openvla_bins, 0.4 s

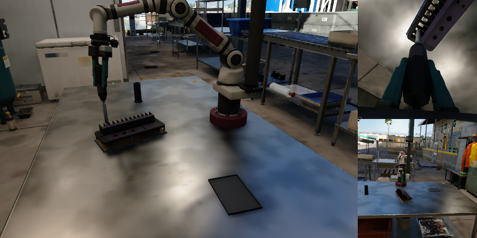R -294 -132 934, -8 97 24, 87 18 -46, 33. Camera 480, -2 -92 -40

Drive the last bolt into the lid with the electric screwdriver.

128 135 131 128 128 128 0
